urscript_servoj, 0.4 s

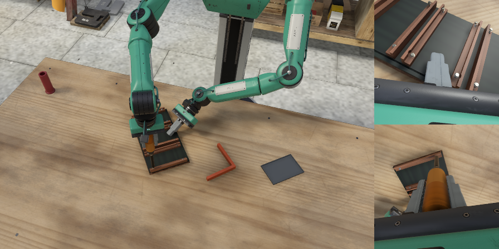R joints 77 6 -76 32 -108 85 -6, 807 -134 202, 0 0 -100, 50 -86 0, 33. L joints 50 10 -98 78 -14 -42 -94, 615 -129 30, 72 -46 -51, -54 -84 0, 0. Torso joints 735. Base. Camera 1411 192 1122, -61 -19 -77, -30 95 0
servoj([1.3384, 0.1054, -1.3192, 0.5550, -1.8812, 1.4875, -0.0961]) # right
rq_move(179) # right
servoj([0.8692, 0.1713, -1.7057, 1.3542, -0.2461, -0.7264, -1.6355]) # left
rq_move(255) # left
set_torso([0.735])
set_base([0.000, 0.000, 0.0000])

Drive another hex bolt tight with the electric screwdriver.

servoj([1.3325, 0.0988, -1.3214, 0.5398, -1.8825, 1.4763, -0.1037]) # right
rq_move(202) # right
servoj([0.8688, 0.1654, -1.7155, 1.3347, -0.2210, -0.7190, -1.6438]) # left
rq_move(248) # left
